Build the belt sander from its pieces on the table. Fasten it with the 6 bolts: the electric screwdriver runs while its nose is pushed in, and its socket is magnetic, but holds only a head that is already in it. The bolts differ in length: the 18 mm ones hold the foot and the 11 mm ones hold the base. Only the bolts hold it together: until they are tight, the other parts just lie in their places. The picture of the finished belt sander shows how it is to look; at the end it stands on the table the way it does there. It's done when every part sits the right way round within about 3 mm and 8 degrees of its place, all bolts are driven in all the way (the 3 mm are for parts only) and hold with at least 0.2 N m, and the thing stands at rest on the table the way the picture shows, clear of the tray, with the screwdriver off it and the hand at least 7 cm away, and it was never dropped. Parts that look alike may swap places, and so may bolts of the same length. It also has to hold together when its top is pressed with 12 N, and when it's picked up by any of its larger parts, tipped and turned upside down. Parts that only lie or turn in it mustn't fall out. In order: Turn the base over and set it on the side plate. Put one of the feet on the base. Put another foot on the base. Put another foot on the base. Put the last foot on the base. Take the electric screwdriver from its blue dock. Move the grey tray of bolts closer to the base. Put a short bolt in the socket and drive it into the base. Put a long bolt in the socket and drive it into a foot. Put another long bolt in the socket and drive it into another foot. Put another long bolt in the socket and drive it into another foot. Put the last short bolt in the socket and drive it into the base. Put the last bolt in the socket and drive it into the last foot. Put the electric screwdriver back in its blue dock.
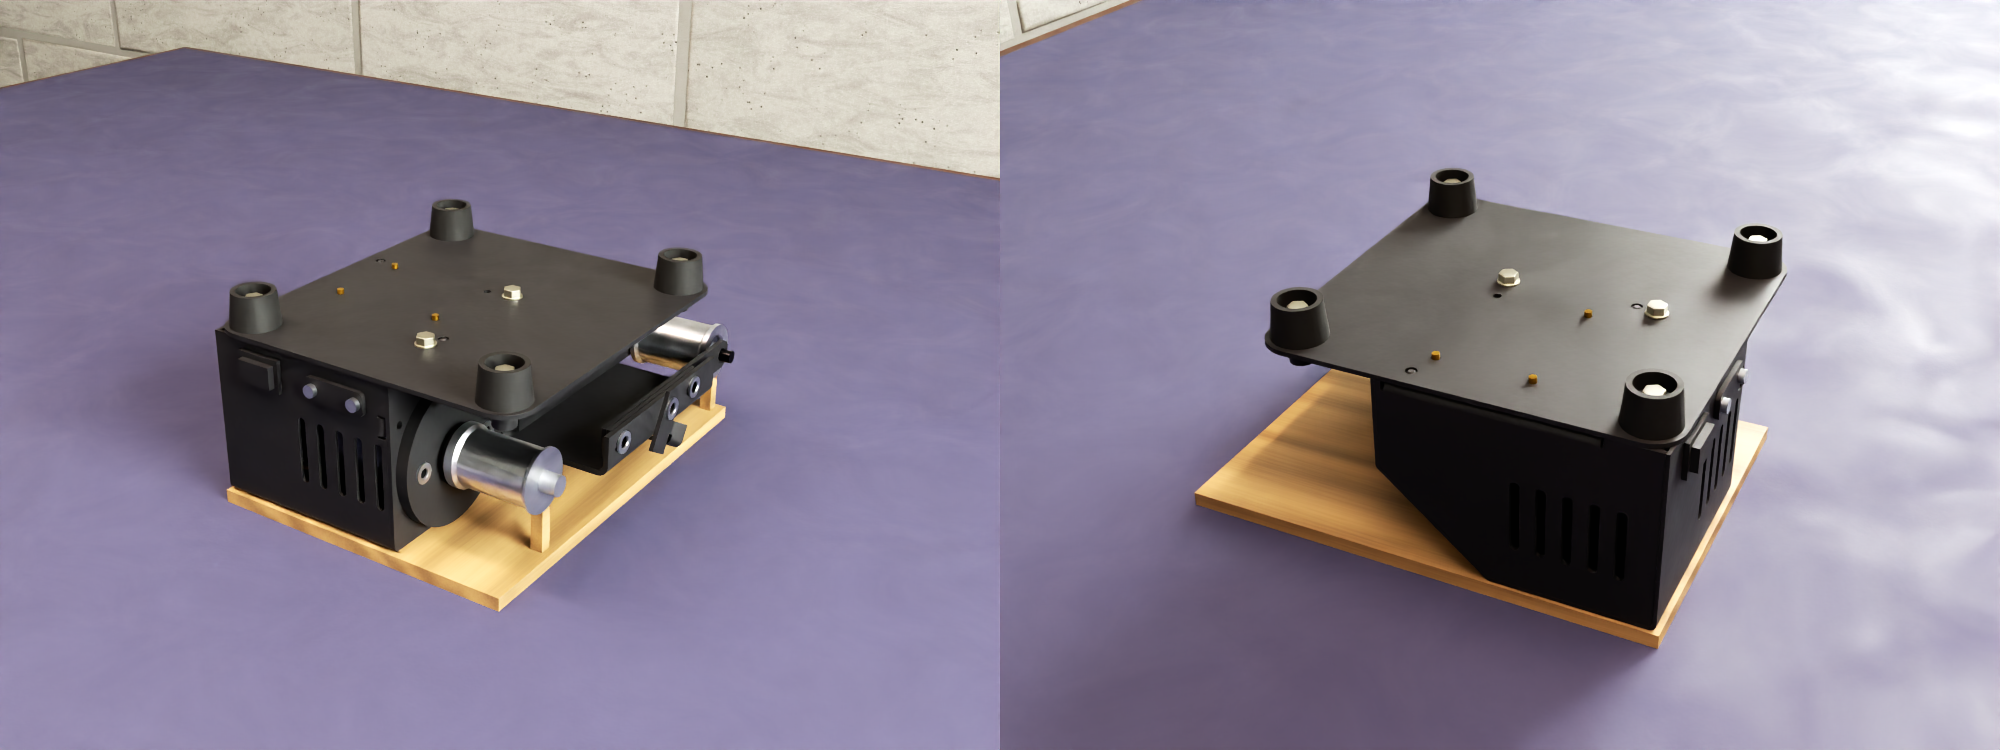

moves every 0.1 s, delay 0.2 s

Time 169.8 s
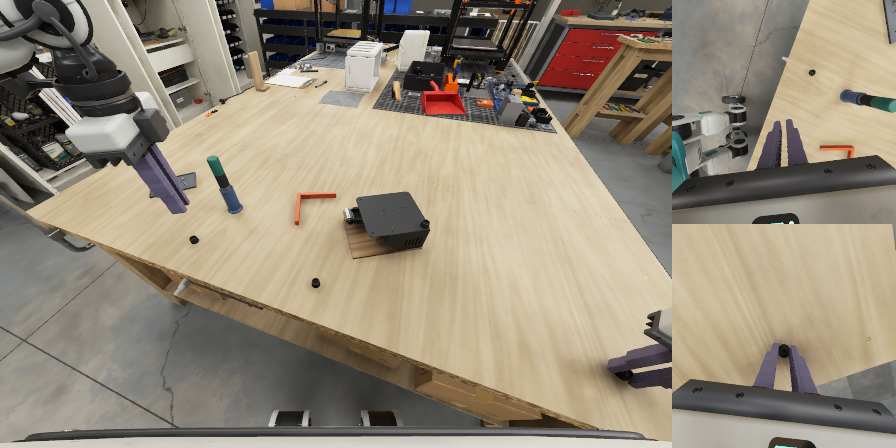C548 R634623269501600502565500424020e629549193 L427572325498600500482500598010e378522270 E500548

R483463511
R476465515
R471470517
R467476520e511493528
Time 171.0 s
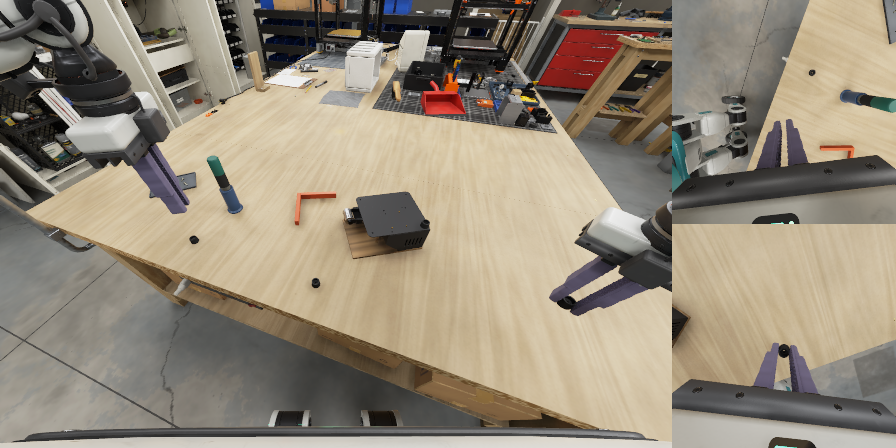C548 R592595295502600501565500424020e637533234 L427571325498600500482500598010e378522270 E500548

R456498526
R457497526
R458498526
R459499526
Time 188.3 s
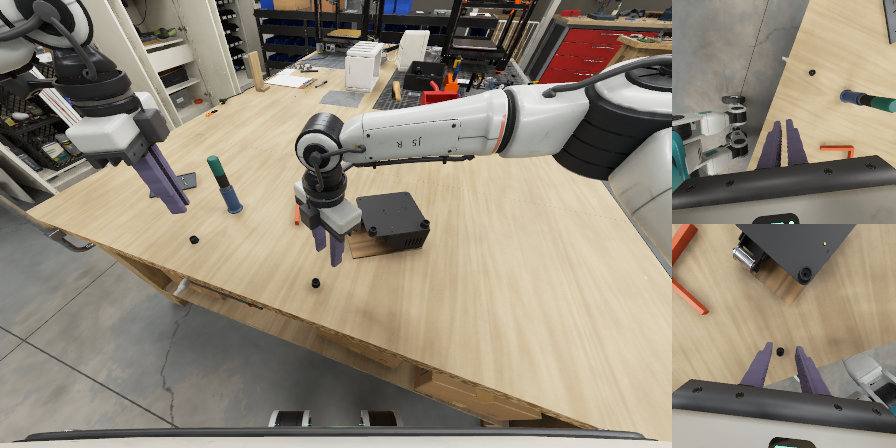C548 R491606318501600502565501424042e563523301 L427571325498600500482500598010e378522270 E500548

R491522494
R496522497
R499520500
R500514501
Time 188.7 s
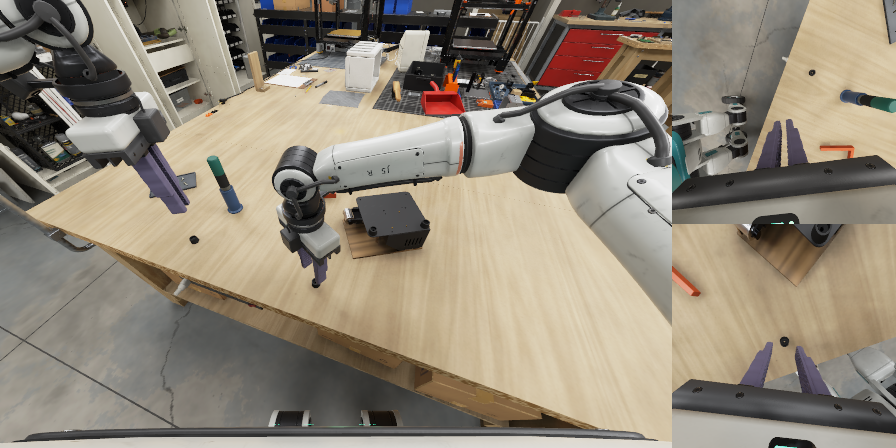C548 R486615315501600502565501424042e557528302 L427571325498600500482500598010e378522270 E500548

hold
hold
hold
hold
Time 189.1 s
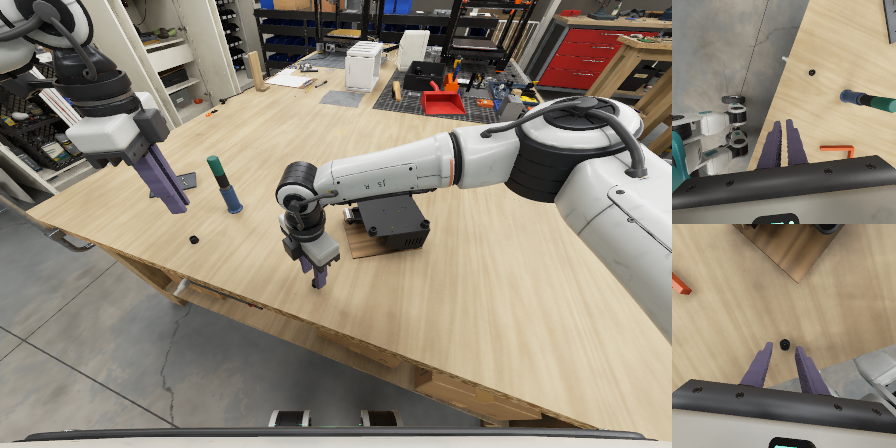C548 R486619315501600502565501424042e557530302 L427571325498600500482500598010e378522270 E500548

R500500500
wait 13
R500502500
R501509500
R502515499
R501517499
R500515499
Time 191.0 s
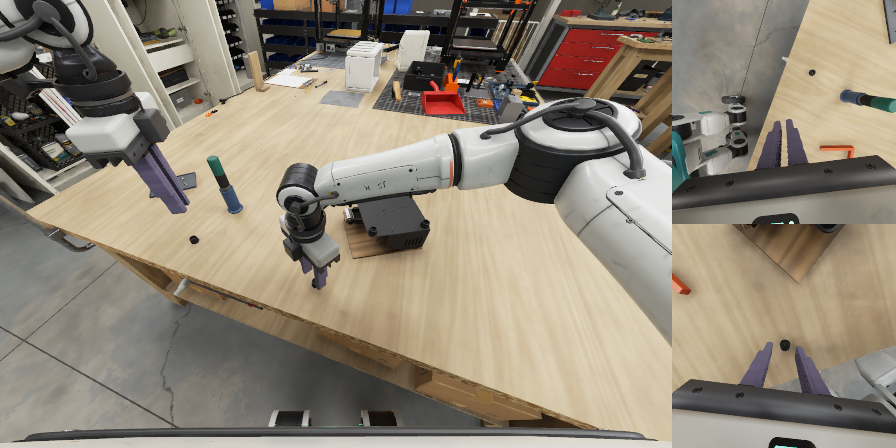C548 R486622315501600502565501424042e557532302 L427571325498600500482500598010e378522270 E500548

R500508499
hold
R500500500
R500500500500500500460
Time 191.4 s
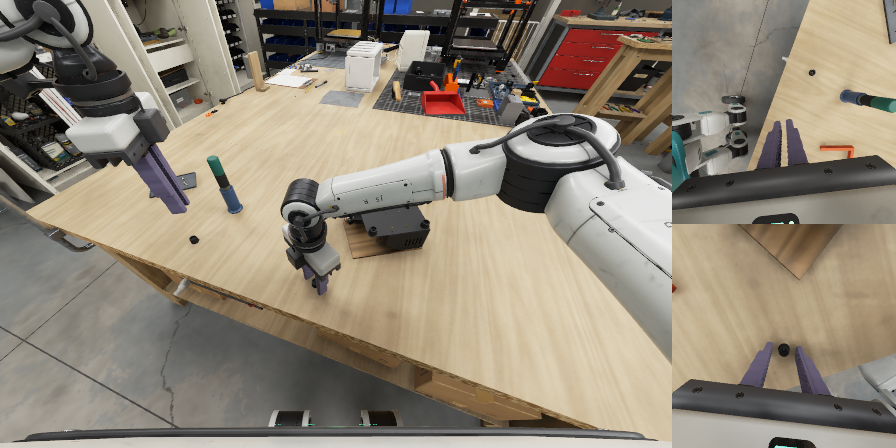C548 R486626315501600502565501424042e556534302 L427571325498600500482500598010e378522270 E500548

R500500500500500500460
R500500500500500500460
R500500500500500500463
hold
hold
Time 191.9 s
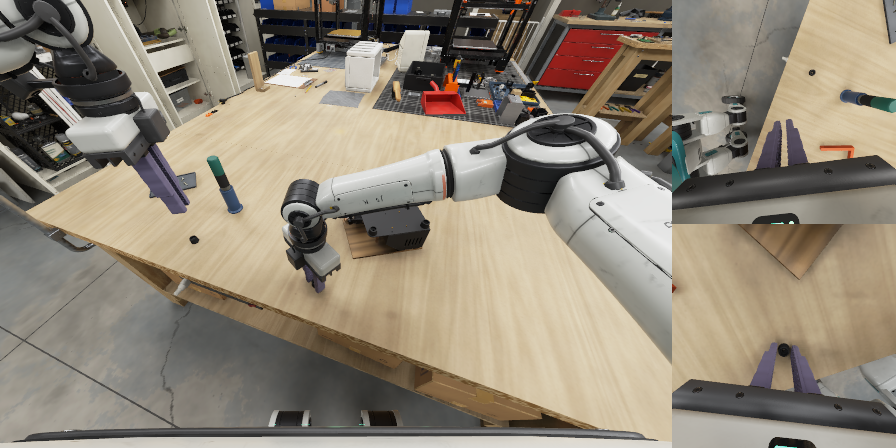C548 R486626315501600502565501424020e556534302 L427571325498600500482500598010e378522270 E500548

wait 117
R500499500
R500492500
R501484500
R506478499
R512475498
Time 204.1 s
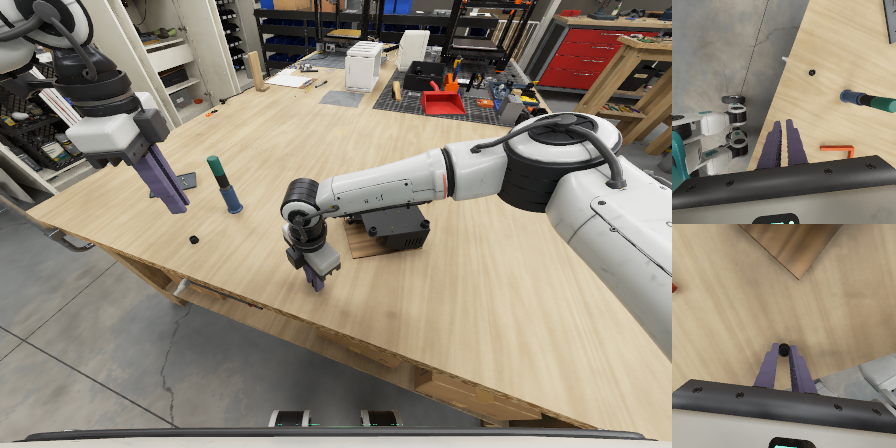C548 R486623314501600502565501424020e557532302 L427571325498600500482500598010e378522270 E500548

R524478497
R535483496
R543487495
R547490495e544488490
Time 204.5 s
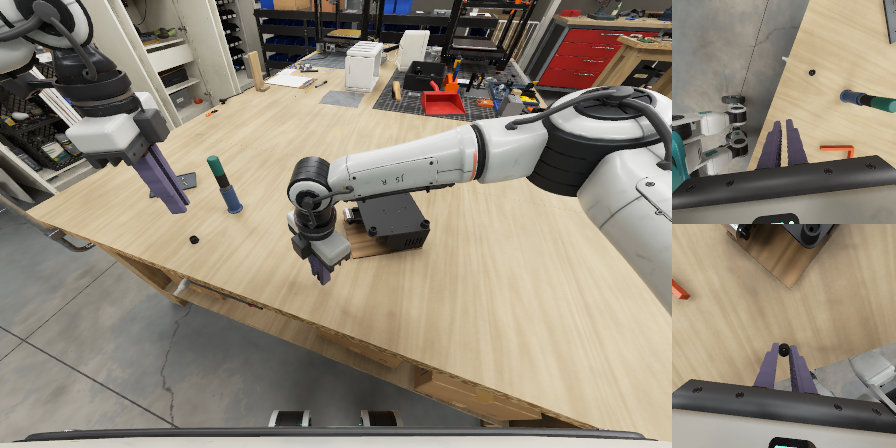C548 R496613313500600503565502424020e568526301 L427571325499600500482500598010e378522270 E500548

R548491495
R547491495
R547492495
R547493495
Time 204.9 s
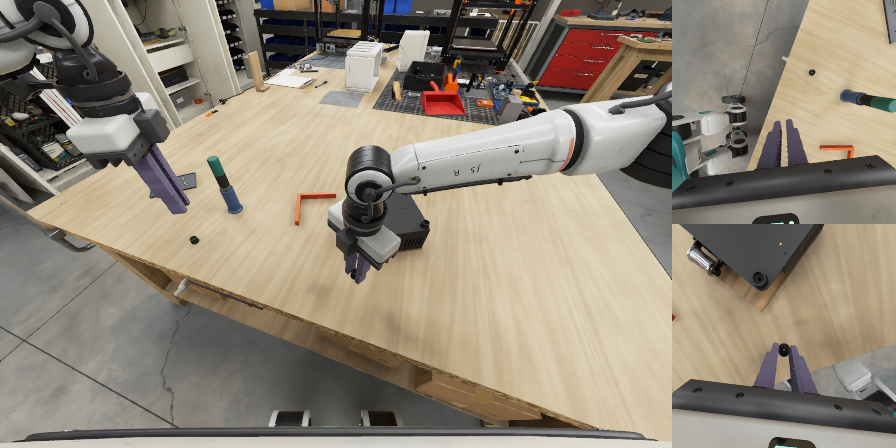C548 R517609311500600502565502424020e588522296 L427572325499600500482500598010e378522270 E500548

R547493494
R547493494
R547492494e537497468
R547492493
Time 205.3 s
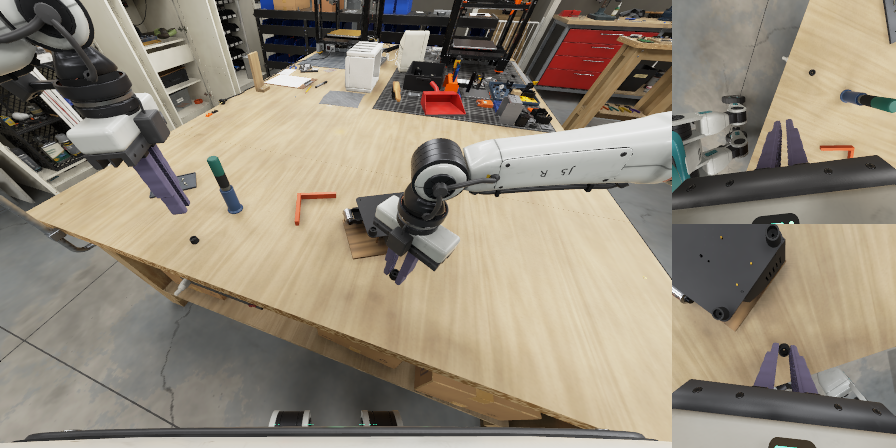C548 R535606309500600502565502424020e607521284 L427572325499600500482500598010e378522270 E500548

R546491493
R547491494
R548491495
R548491494
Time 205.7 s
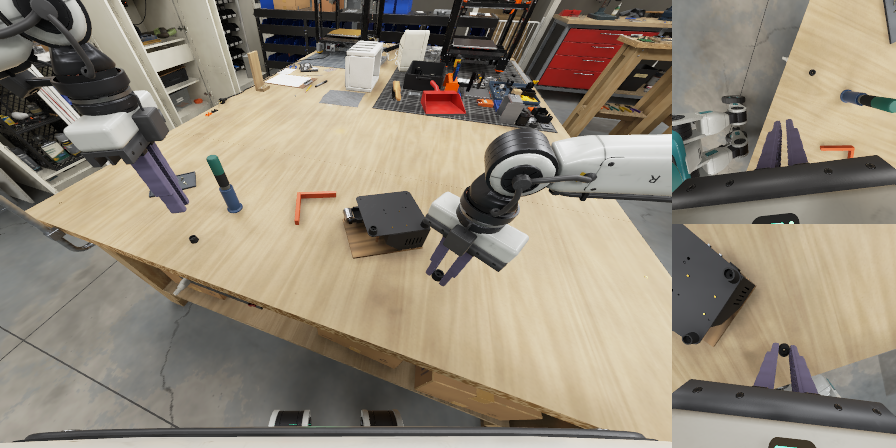C548 R559601306500600502565502424020e623521268 L427571325499600500482500598010e378522270 E500548

R548491494e520507460
R547491495
R547491495
R547492495
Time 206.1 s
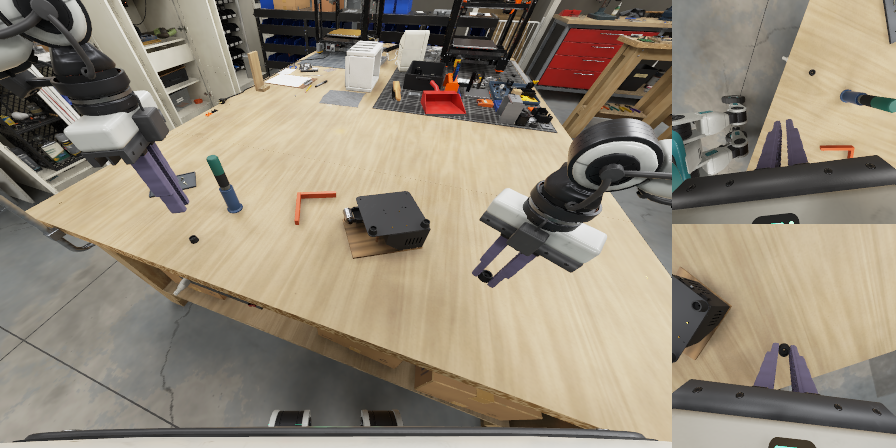C548 R577598304500600502565502424020e633526249 L427571325499600500482500598010e378522270 E500548

R547492495
R548492494
R548491494
R548491493
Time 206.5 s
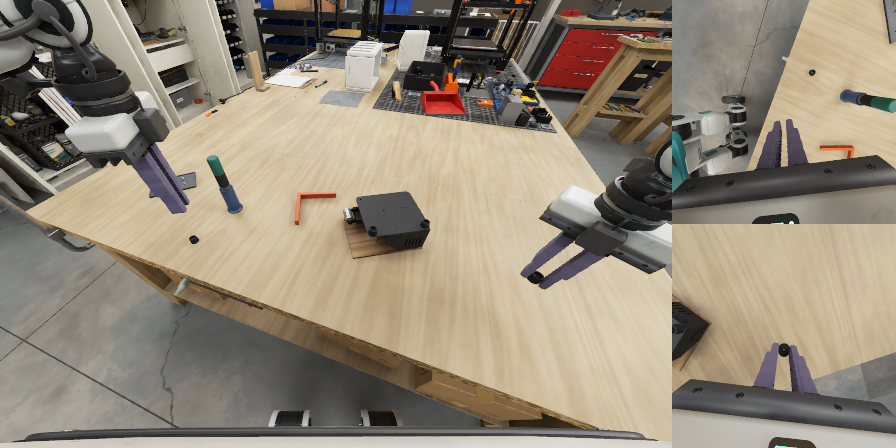C548 R598594301500600502565501424020e637532234 L427571325499600500482500598010e378522270 E500548

R547491494
R546492496
R546493496
R547493495
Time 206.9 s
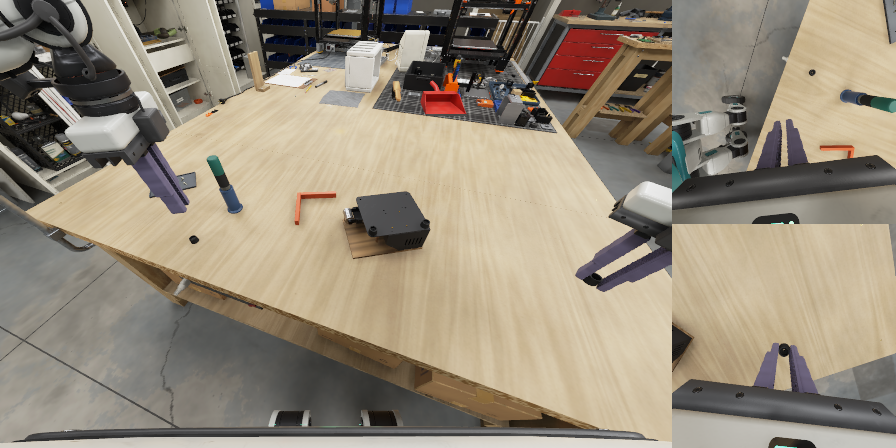C548 R619590299500600502565501424020e637536225 L427571325499600500482500598010e378522270 E500548

R548493495
R546493496
R538493497
R529495498
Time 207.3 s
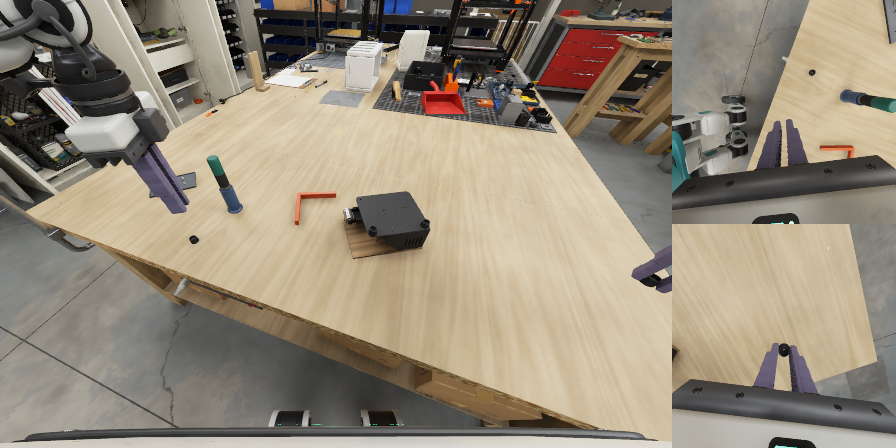C548 R642587296500600501565501424020e637537223 L427571325498600500482500598010e378522270 E500548

R516497499
R505499500
hold
hold
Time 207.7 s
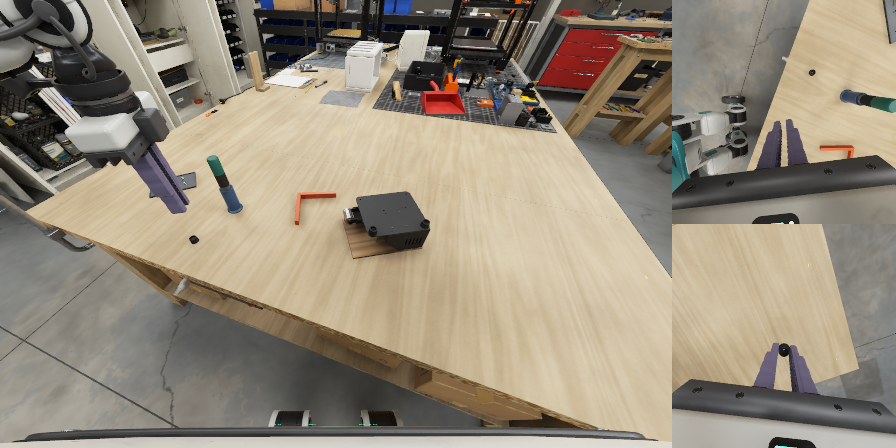C548 R650585296501600501565501424020e637537223 L427571325498600500482500598010e378522270 E500548

hold
hold
R500500500
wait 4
B498500501
R499500503 L498500499 B488500507
R495500508500499500500 L493500496500498500500 B474500516
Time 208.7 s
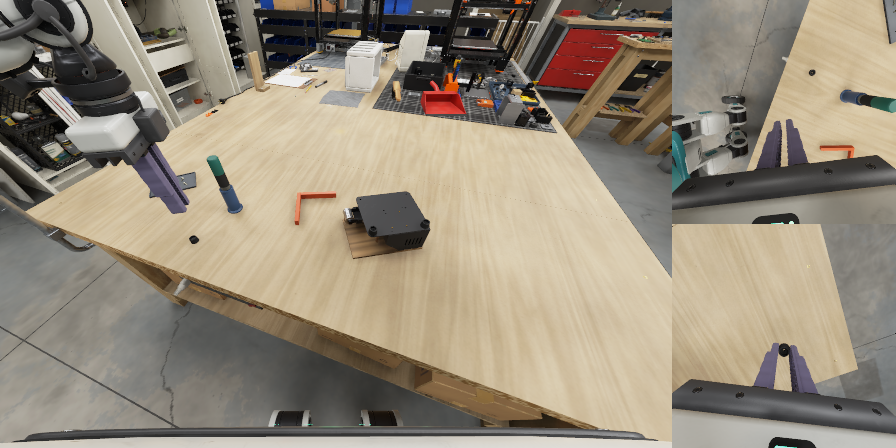C548 R650585296501600501565500424020e637537223 L427571325498600500482500598010e378522270 E500548

R491499512500497500500 L488499491501497500500 B460499524
R489498514501496500500 L486498489501497500500 B450499530
R490499514501497500500 L488499491500497500500 B444498533
R493500511501498500500 L492499494500498500500 B442498534
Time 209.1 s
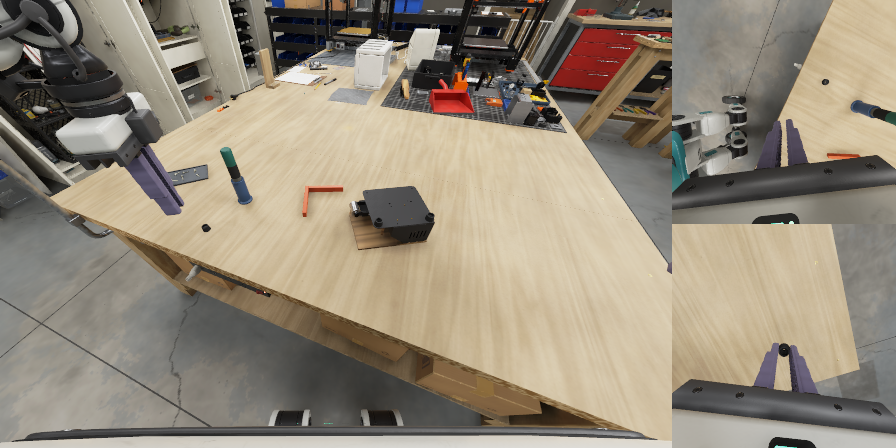C548 R648585300501600501567500426020e637535226 L423571323498600500479500598010e375523262 E500548

R497501506 L496500497 B445498532
R500501501 L500500500 B453499528
R503500496500501500500 L505500503 B465499522
R507500491500502500500 L509501507500502500500 B479500513
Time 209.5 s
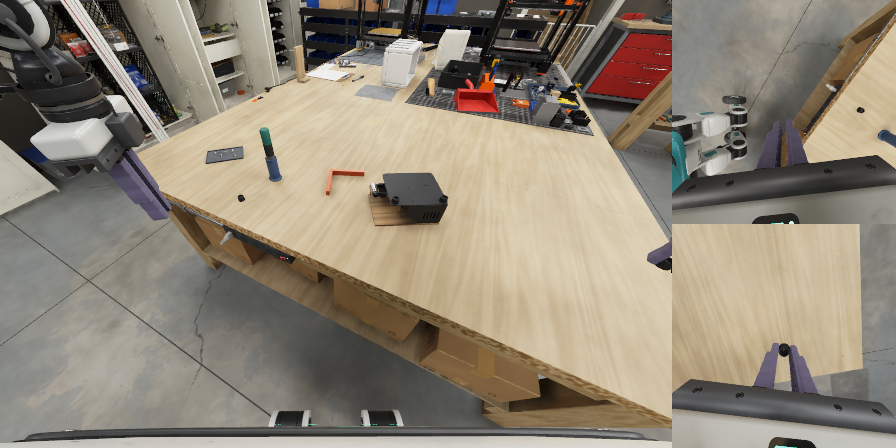C548 R645585304501600502569501428020e637534230 L420571321498600500477499597010e374523265 E500548

R511501486500503500500 L513501510500503500500 B493500506
R509501488499503500500 L511501509499503500500 B501500510
R501501499499500500500 L502501502499500500500 B502500523
R491500514499497500500 L489501493500497500500 B501500538
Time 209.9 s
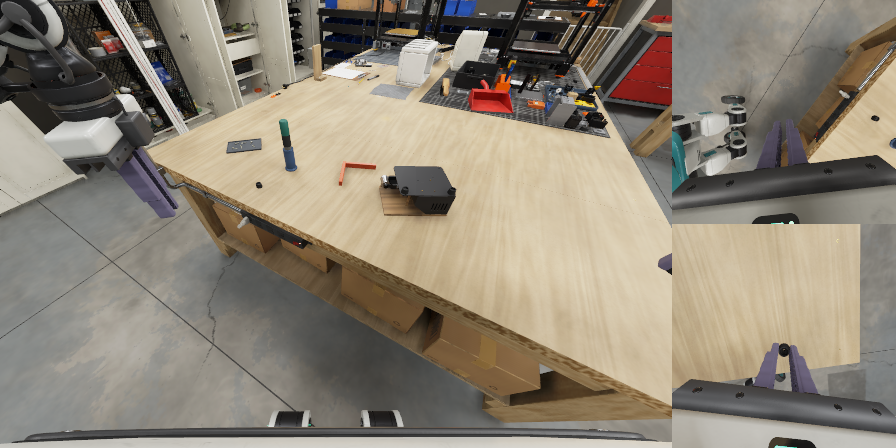C548 R648585299501600502566501425020e637536227 L424571323498600501479499598010e376523268 E500548

R484498524500495500500 L480500486501495500500 B500500550
R483499528500495500500 L479500485500495500500 B499500560
R484500525500495500500 L482500486500495500500 B499500567
R486500519501496499500 L485499489500496500500 B499500571
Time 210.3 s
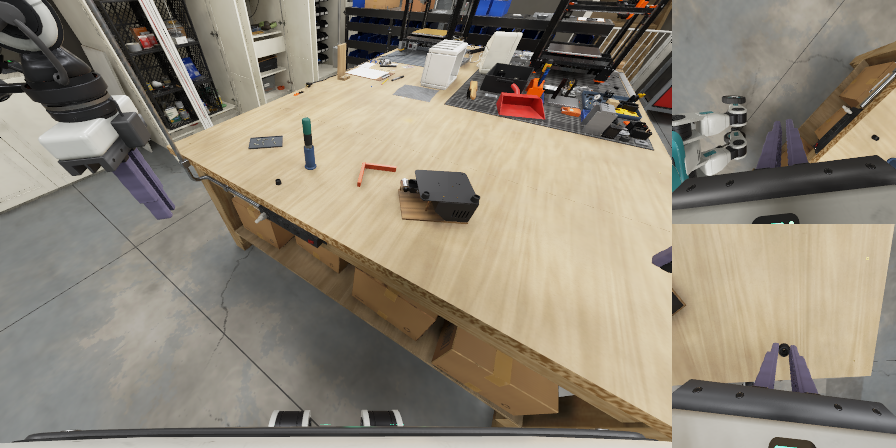C548 R644585306500600501570501429020e636533237 L419571320498600500475499597010e371524259 E500548

R490500513501497499500 L490499492 B500500571
R496500506 L495500496499499500500 B500500569
R501500500 L501500500 B500500563
R505500493500502501500 L506500504500501500500 B500500555
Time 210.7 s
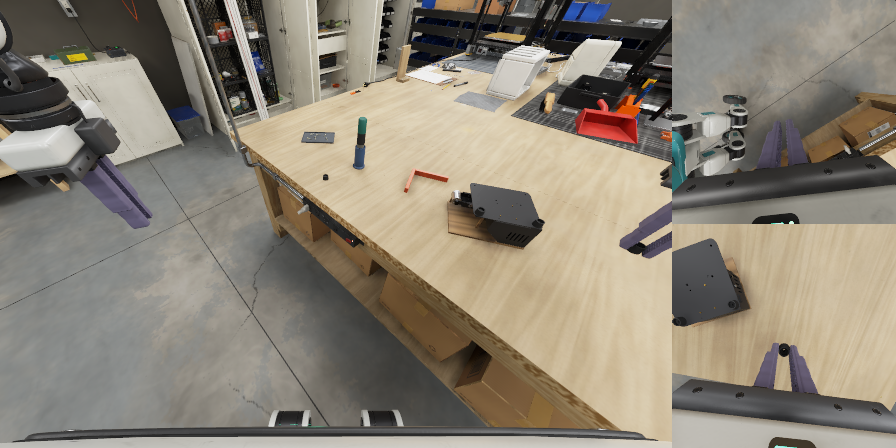C548 R639585313501600501574500433020e635531242 L414571315498600500470499596010e369525254 E500548

R510500486501503501500 L510500508500503500500 B500500544
R514500480501504500500 L515500512500504500500 B500500531
R517500474500505500500 L520500514500505500500 B500500516
R519500470499506500500 L522500515500506500500 B502500504
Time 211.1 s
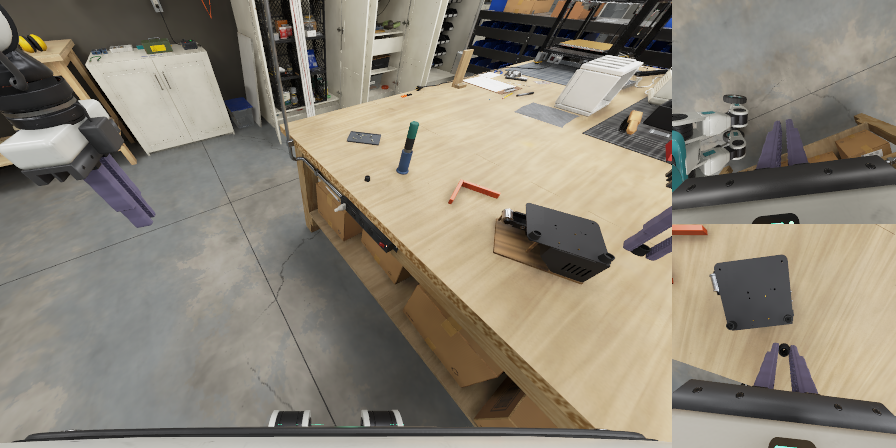C548 R642585309501600502572501430020e637533234 L417571318499600500473500596010e372524261 E500548

R517501473500505500500 L521500514500506501500 B509500499
R511501481500504500500 L515500511500504501500 B519500500
R505500492 L507501506 B529500501
R501500499 L501502503 B538500501
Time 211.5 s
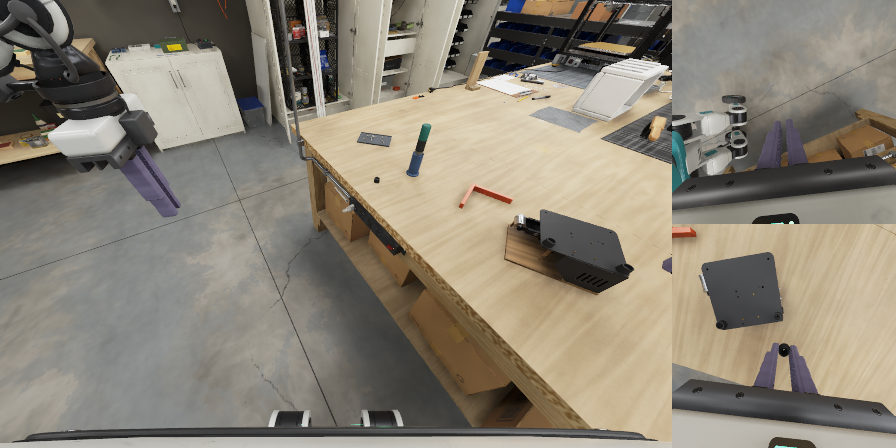C548 R649586298501600503566501425020e637536226 L425571324498600500481499598010e377523272 E500548

R500500500 L500501501 B546500500
R501501499 L501500501 B553500500
B558500501
R500500501 L500500501 B563500501
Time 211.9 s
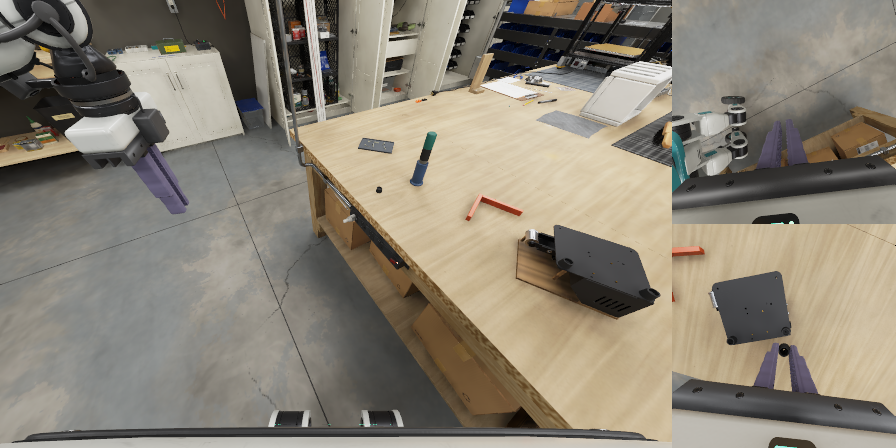C548 R650585296501600502565501424020e637536226 L426571325498600500481499598010e378523274 E500548

R499500502 B566500501
B567500501
R500500500 B567500501
R501500498 B565500500
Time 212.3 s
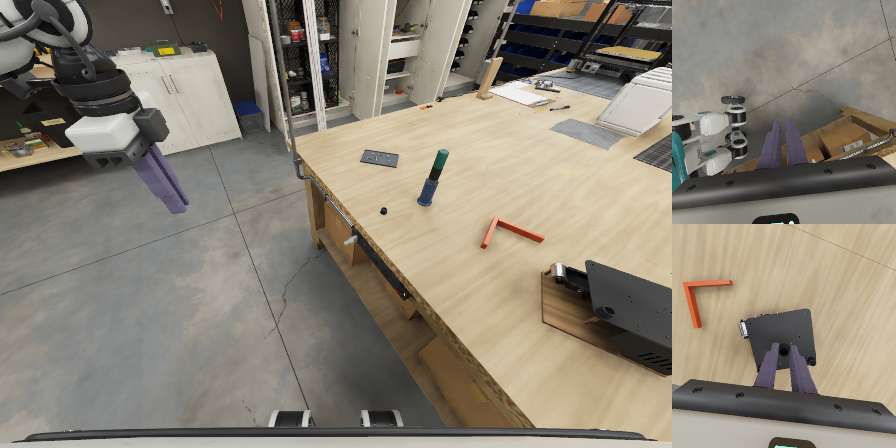C548 R650586296501600502565501424020e637536227 L426571325498600500481500598010e378523274 E500548

B562500500
B558500500
B553500501
R499499501 B546500501
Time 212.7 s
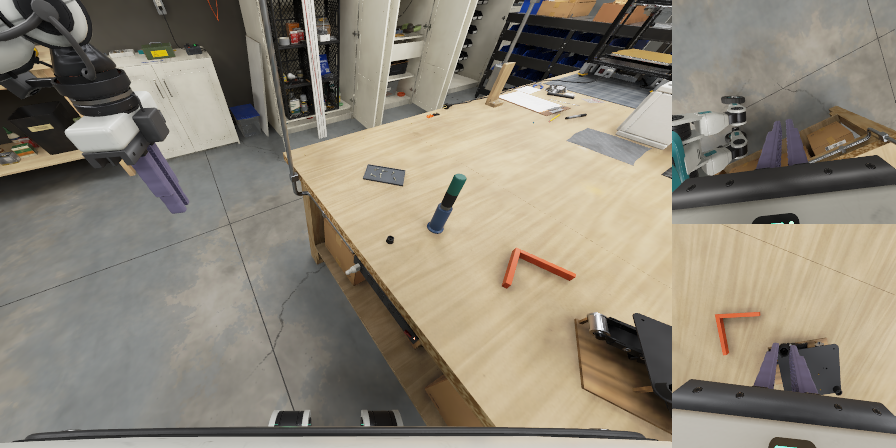C548 R650586296501600502565501424020e637536226 L426571325498600500481500598010e378523274 E500548

B538500500
R500500498 B529500500
R501500498 B519500500
B509500500
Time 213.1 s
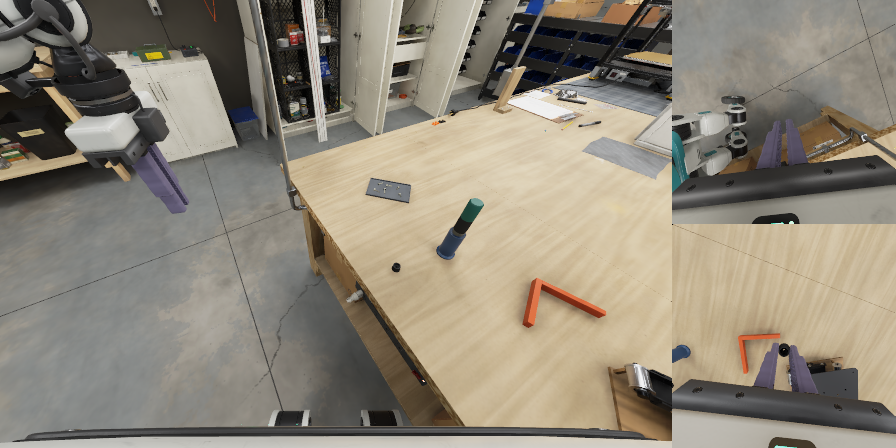C548 R650585296501600501565500424020e637536224 L426571325498600500481500598010e378523272 E500548

R500499498 L501499500 B502500495
R504500491500502500500 L506500503500502500500 B500500482
R511500480500504500500e499510485 L515500509500504500500e510495510 B500500465
R516501470500506501500 L524500514500506500500 B500500450
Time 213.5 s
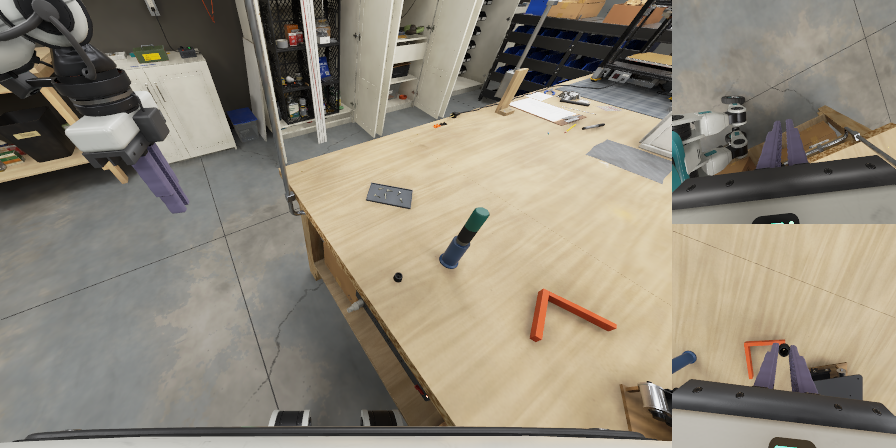C548 R650585295501600501565500424020e637537221 L427571325498600500482500598010e380523273 E500548

R516501467500506501500 L526499514500506500500 B500500441
R513500471500505500500 L522499511501505500500 B501500436
R508500481500503499500 L514500507501504500500 B501500437
B500500443
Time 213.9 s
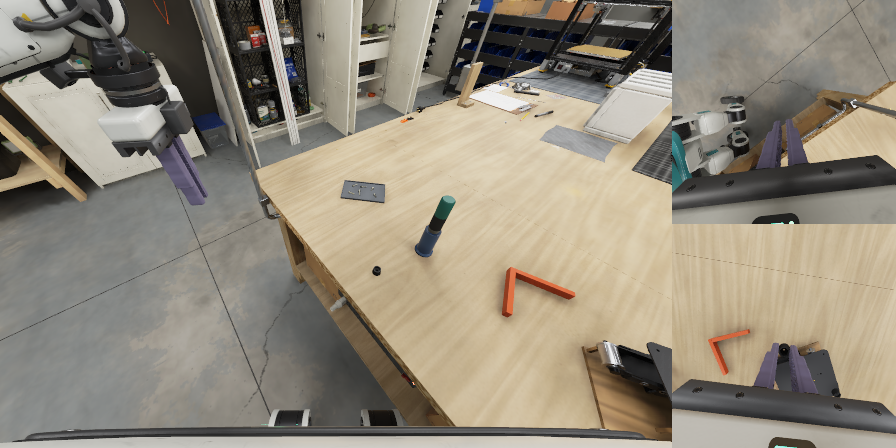C548 R657585283500600502558501419020e636541209 L436570331498600500490500599010e388520282 E500548

R497499505499499500500 L495500498500499500500 B500500455
R491499518499497500500 L485500493500496500500 B500501470
R486500529499495500500 L477501489500494499500 B500501487
R484499534500494500500 L474501486500494499500
